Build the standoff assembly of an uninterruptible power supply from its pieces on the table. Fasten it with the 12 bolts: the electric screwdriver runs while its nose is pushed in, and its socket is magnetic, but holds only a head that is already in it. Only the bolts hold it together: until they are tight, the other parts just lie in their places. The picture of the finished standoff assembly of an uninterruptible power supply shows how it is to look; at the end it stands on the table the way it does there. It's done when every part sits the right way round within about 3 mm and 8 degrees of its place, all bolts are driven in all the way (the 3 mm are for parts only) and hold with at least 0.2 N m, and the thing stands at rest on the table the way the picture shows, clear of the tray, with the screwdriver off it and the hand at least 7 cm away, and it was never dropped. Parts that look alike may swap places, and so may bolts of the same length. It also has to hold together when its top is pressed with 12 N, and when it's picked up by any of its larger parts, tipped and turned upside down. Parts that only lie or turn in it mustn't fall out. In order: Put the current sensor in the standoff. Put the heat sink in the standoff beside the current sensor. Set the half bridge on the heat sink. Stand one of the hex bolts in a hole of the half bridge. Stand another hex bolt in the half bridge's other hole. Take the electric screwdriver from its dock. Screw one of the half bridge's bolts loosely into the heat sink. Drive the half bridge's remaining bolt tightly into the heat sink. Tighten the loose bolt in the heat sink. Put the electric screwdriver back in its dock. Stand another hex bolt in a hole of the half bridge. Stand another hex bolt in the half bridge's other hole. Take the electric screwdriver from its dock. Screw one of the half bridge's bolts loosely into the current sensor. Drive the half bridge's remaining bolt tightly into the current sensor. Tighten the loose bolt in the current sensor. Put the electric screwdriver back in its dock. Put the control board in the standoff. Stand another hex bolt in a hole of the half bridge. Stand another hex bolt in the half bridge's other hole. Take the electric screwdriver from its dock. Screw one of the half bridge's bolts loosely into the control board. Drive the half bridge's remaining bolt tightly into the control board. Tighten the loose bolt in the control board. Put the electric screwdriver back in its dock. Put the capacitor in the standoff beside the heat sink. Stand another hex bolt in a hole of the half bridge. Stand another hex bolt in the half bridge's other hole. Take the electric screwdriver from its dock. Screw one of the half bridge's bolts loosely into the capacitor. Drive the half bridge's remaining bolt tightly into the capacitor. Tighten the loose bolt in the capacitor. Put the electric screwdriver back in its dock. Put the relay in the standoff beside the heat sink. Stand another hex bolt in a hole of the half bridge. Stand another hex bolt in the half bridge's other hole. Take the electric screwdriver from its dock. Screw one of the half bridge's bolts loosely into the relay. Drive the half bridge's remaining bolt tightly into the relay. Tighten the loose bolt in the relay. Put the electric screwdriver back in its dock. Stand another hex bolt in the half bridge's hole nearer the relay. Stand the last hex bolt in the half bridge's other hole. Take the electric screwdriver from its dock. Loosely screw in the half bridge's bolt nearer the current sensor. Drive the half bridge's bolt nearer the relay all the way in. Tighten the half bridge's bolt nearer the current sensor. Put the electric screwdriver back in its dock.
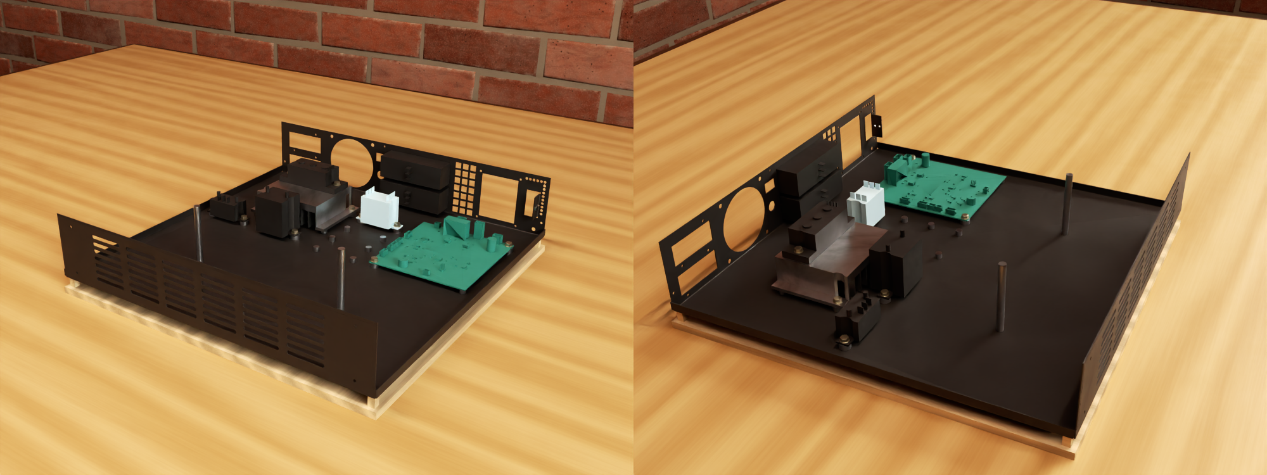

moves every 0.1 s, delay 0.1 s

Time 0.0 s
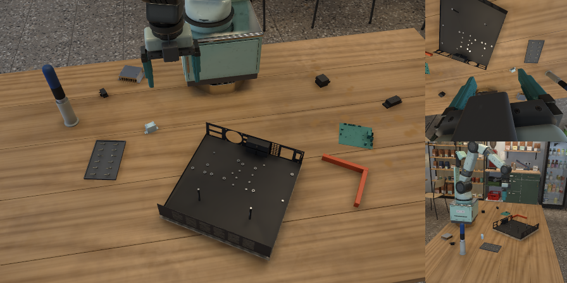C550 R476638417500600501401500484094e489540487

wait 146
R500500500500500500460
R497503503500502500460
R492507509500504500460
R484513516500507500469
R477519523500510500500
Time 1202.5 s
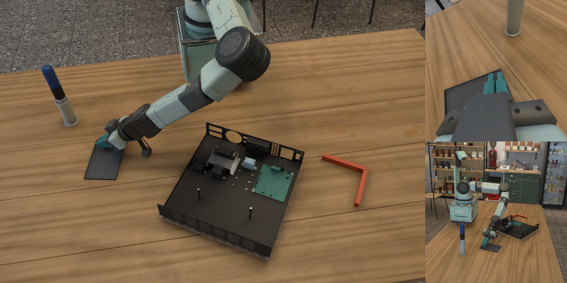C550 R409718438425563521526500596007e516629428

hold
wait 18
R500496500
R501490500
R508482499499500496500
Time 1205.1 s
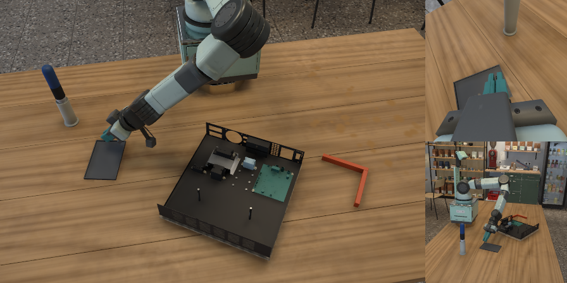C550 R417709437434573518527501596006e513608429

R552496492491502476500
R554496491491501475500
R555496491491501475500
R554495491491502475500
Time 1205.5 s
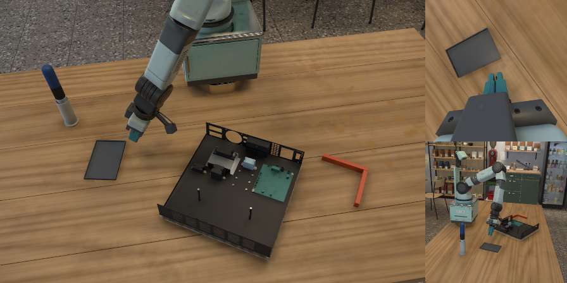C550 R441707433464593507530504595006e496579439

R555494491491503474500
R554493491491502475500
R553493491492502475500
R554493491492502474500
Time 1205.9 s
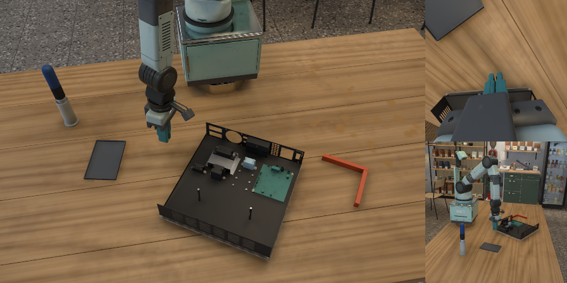C550 R465705430500600494534505594006e472567451

R553493491492502475507
R548495491493502477500
R541498492494501481500
R529504494496501487500
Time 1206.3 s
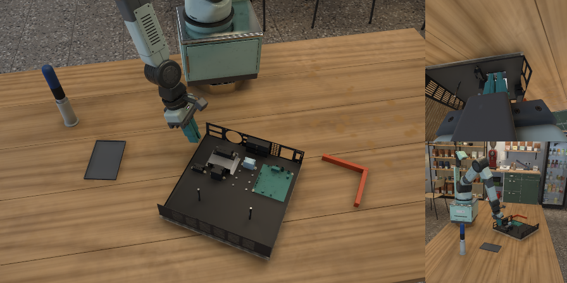C550 R487702426534593483538503592006e446572461

R516509496498501493500
R507508498
R502503499
hold
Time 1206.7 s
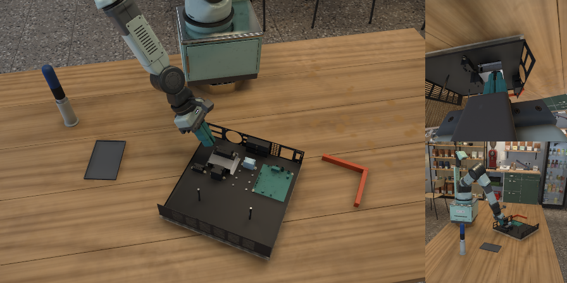C550 R495704424545587479539501592006e437582461

hold
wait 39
R500501500
R502502499
R503503499
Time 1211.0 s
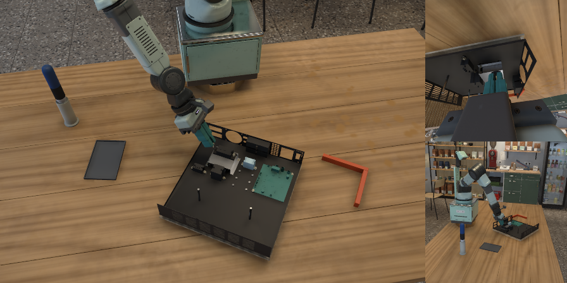C550 R496704424545587479540501592006e437583461

R503503499
R502503498
R502503498
R502503499
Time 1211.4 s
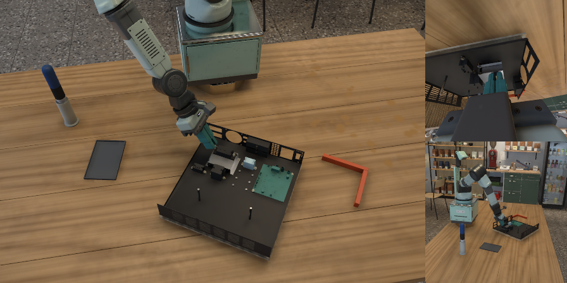C550 R497706423545587479540501592006e437584460

R502503500
R501502500
R501501500
R500501500
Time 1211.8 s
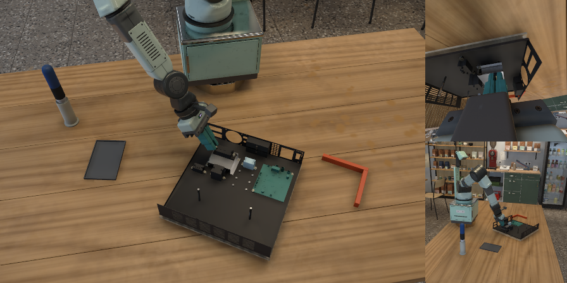C550 R497707423545587479540501592006e437585459

hold
R499501500
R500502499
hold
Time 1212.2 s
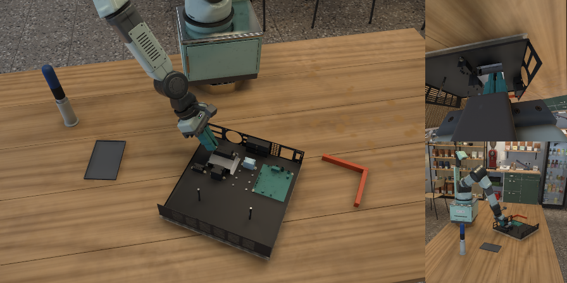C550 R497707423545587479540501592006e437586459

hold
R501500500
R501500501500500500507
R500501501
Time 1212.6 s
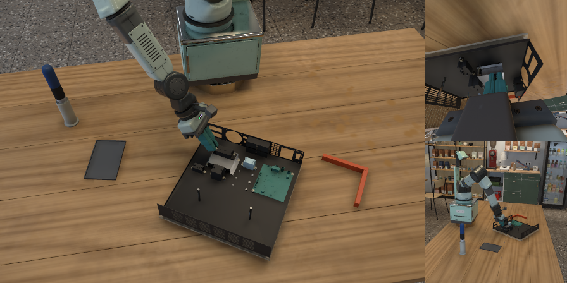C550 R498708423545587479540501592005e437586458

hold
hold
hold
R500501499
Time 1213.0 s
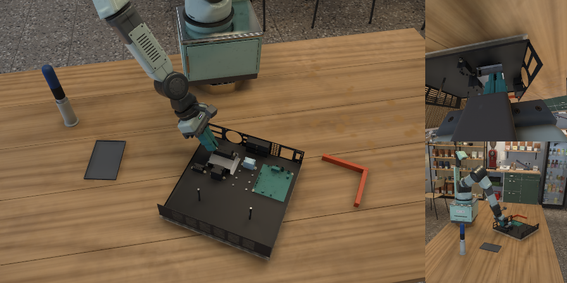C550 R497708423545587479540501592005e437586458

R500502499
R500502500
R500502500
hold
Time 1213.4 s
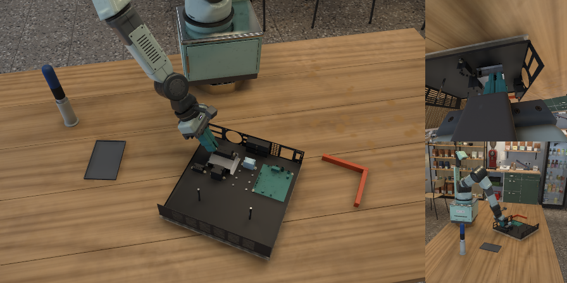C550 R498708423545587480539501592005e437587458

R500502500
R500503500
hold
R500500500
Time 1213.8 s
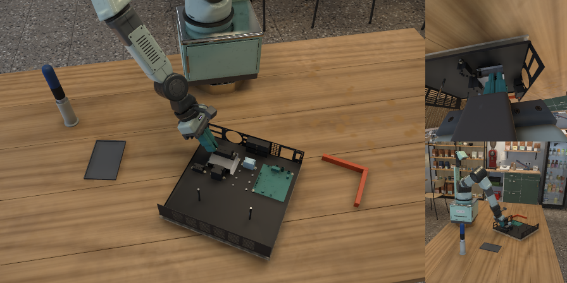C550 R497709423545587479539501592005e436588458

hold
hold
hold
hold
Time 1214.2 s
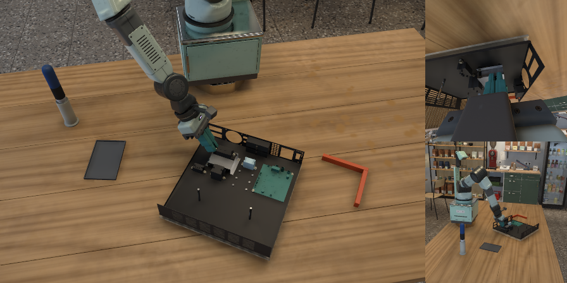C550 R497709423545587479540501592005e436587458

hold
hold
hold
hold
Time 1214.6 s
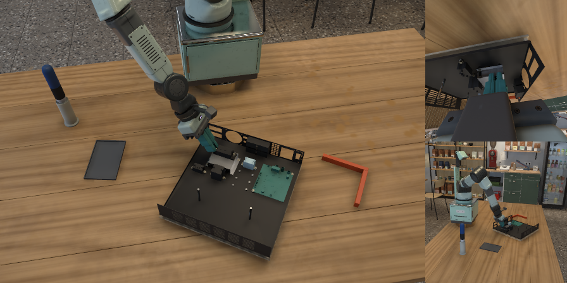C550 R497709423545587479540501592005e436587458

hold
hold
hold
R501496500
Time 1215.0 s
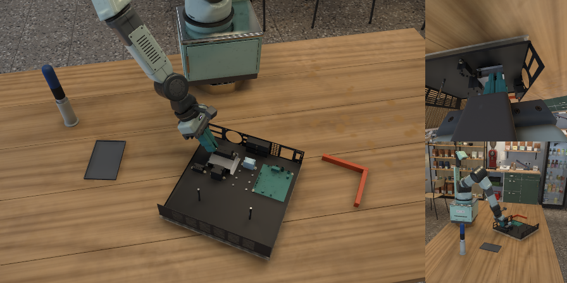C550 R497709423545587479540501592005e436587458

R500490500499500501500
R490484499496497504500
R478481499493493509500
R465490499490489516500
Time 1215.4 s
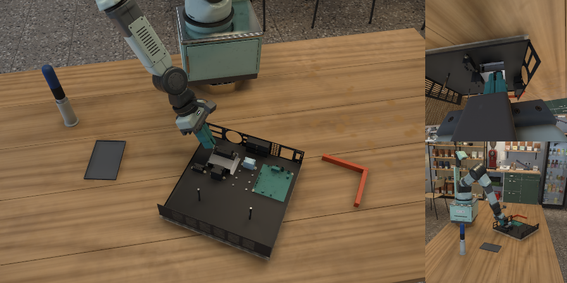C550 R494704423541588477536507593005e438582460

R454502499488485522500
R448508498487483525500
R447509499488483525500
R446508499489483527500
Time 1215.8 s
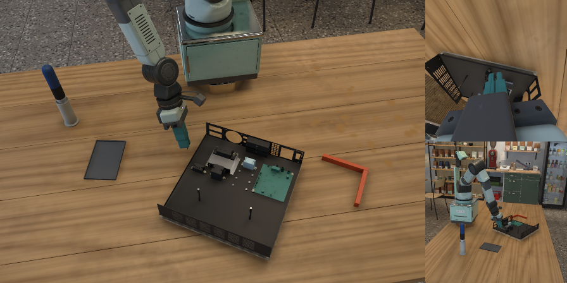C550 R474704422518593467508532594005e441574463

R447506498490483528500
R447506498492484528500
R448507498493484528500
R447507499495484529500
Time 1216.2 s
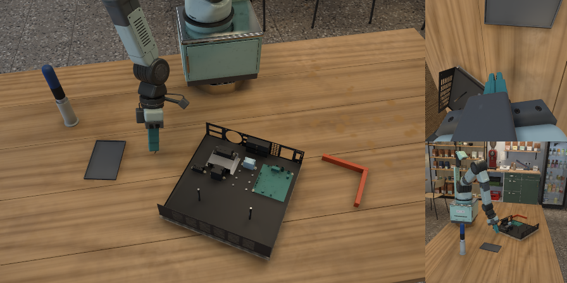C550 R451707421491589455469540586005e444575461

R448506499496486529500
R449506499498486530500
R449506500499487530500
R454506500500489528500
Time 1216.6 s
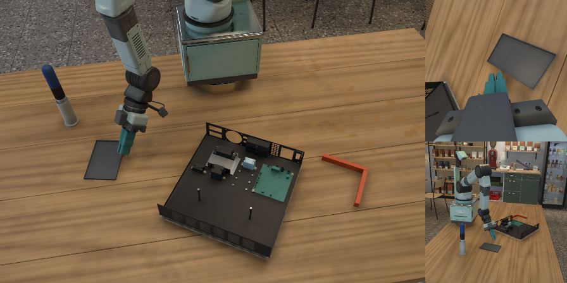C550 R428710421465577446436523573005e446582453

R461507500501491524500
R474509500500495516500
R486512500500498509500
R495509500
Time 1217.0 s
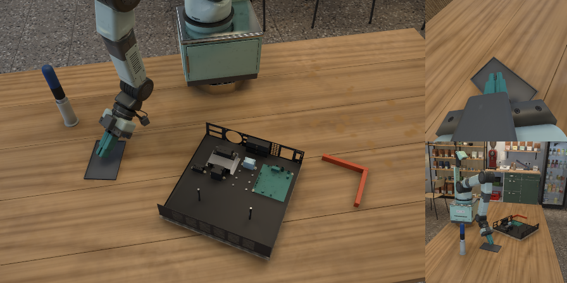C550 R413713421451564441424502565005e446594446

hold
R500500501500500500500
hold
R500500500
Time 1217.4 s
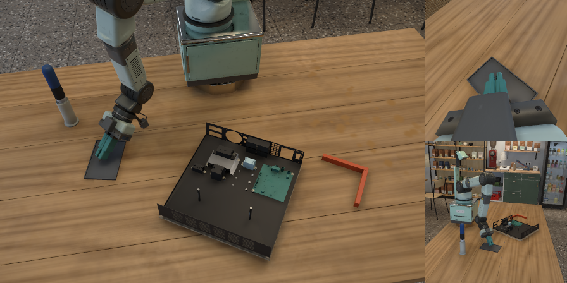C550 R413715421450563441424500565005e446597445

R500501500
R500502500
R500503500
R499503500
R499503500
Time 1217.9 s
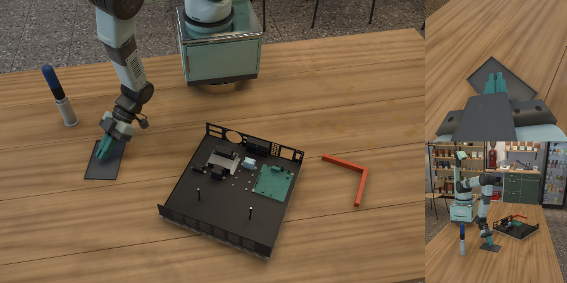C550 R413715421450563441424500565005e446598445

R500503500
R500503500
R500503500
R500503500
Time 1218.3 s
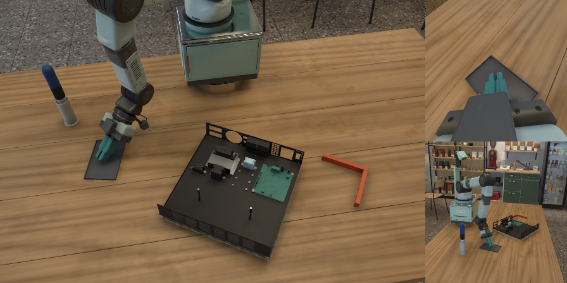C550 R413717421450563441424500565005e446599444

R500504500
R500504500
R500500500
hold
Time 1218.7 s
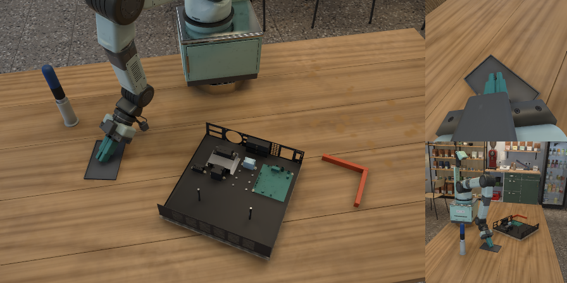C550 R412718421449563441424500565005e446600444

hold
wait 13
R500499500500500500515
R500499500500500500507
hold
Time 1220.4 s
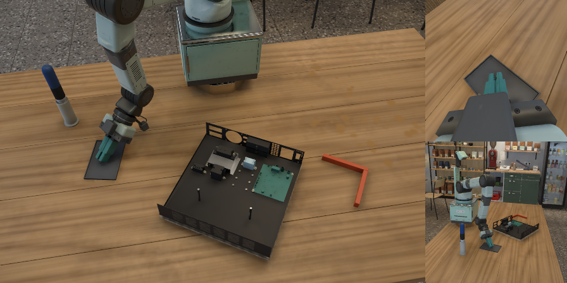C550 R412718421450563441424500565005e446600444

hold
hold
R500497500
R500493501
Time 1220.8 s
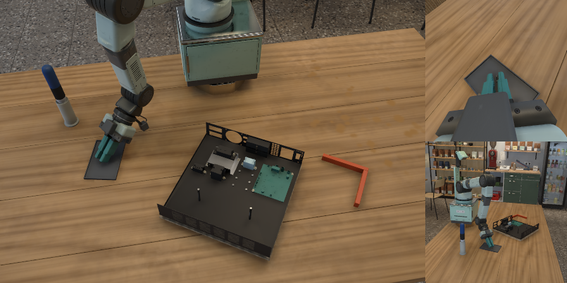C550 R412718421450563441424500565012e446600444

R500488500
R500484500
R502482502
R504483503
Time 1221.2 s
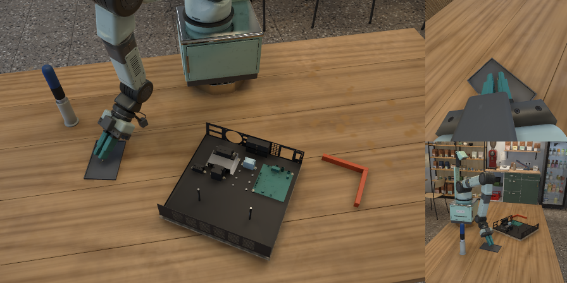C550 R412713421450563441424500565012e447595446

R503493502
R501505502
R500507501
hold
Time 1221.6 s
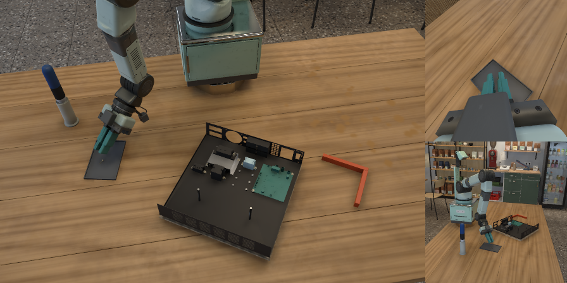C550 R414709422450563441424500565012e448592446

hold
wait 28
R500501499500497500500
R499502498500493500500
R498504498500491500500
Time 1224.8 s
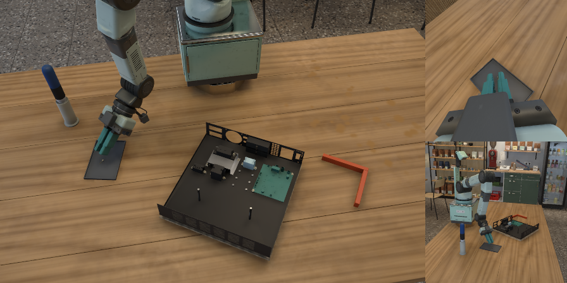C550 R414711422451563440423500564012e447593446

R499504497500490500500
R499504497500490500500
R498504498500490500500
R498504499500490500500
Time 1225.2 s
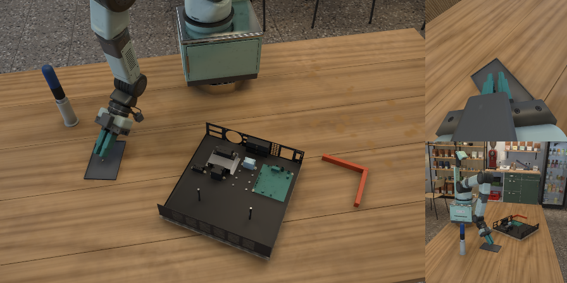C550 R413712421460563434414500552012e443595448

R499504498500490500500
R499504497500490500500
R499505498500490500500
R499505498500493500500
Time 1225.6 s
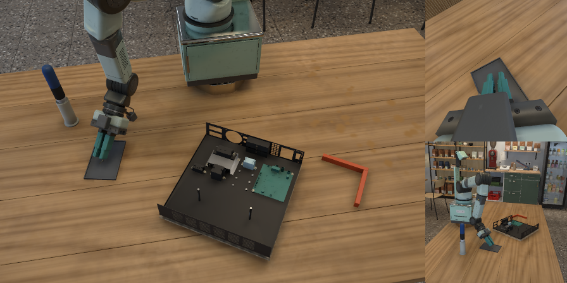C550 R412714420470563428408500538012e439597450

R499505499500497500500
R499505500
R500505500
R500505500
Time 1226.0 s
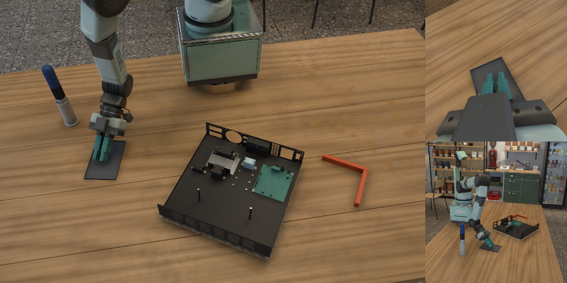C550 R412716419475563427405500532012e437599451

R501506500
hold
R500500500
hold
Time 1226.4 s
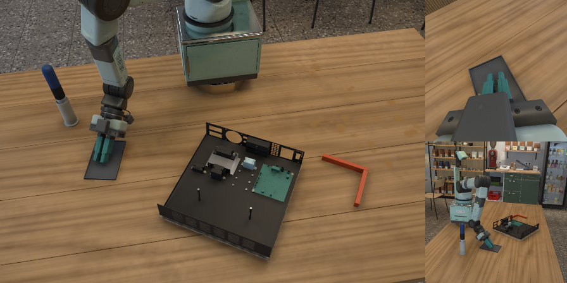C550 R412718420475563427405500532012e437601451

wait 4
R500500500500500500497
hold
hold
R500500500500500500497
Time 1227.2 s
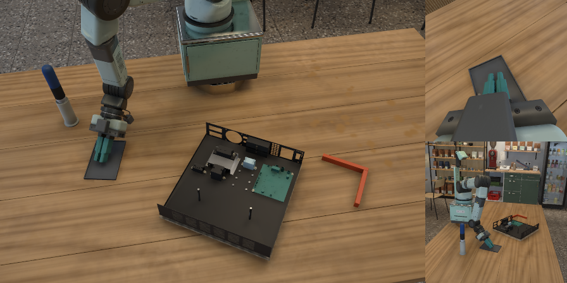C550 R412718420475563427405500532008e437601451

hold
hold
hold
hold
R500500500500500500507
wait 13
R500496500
R501490500500500499500
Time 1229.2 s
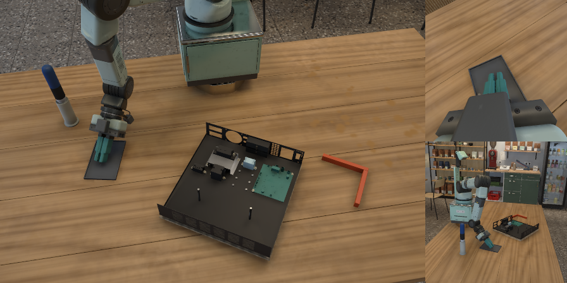C550 R412718420475563427405500532006e437601451

R509482500501502494500
R520476501502506487500
R533481502504511478500
R544489503506515470500
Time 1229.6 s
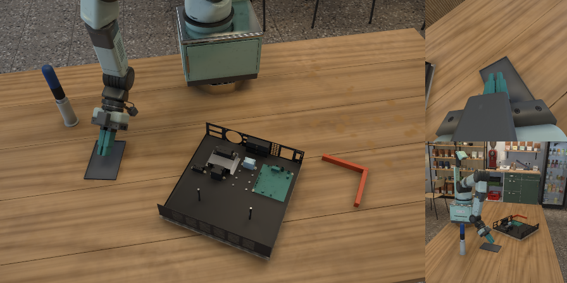C550 R418709420479568429408512538006e439591453

R549495503508518468500
R551496502510519468500
R552496502511520468500
R550495503512520470500
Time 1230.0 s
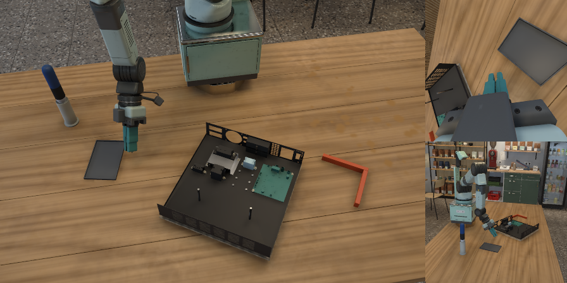C550 R440707421497582443437543564006e441578460

R550495504513521472500
R550495503515522472500
R551494503516522473500
R549494504517522475500
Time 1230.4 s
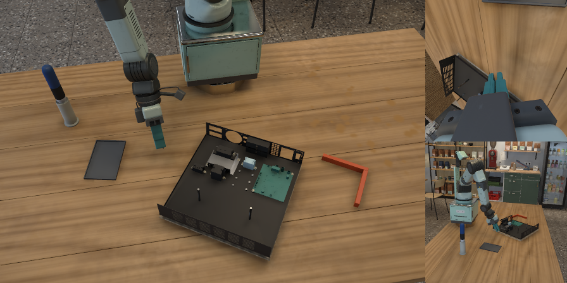C550 R462704423517589459482544588006e439574466

R550494504519522476500
R549494503520522477500
R546495502519520480500
R541498501518517484500
